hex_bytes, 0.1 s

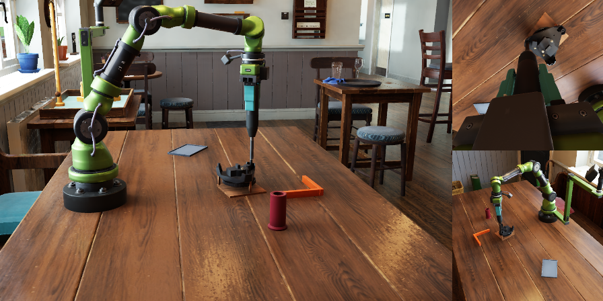R 78 245 1436, 0 100 0, -34 0 -94, 36. Camera 489, 0 26 97, 100 0 0

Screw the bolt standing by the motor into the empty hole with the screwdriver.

800800800800800800FF4
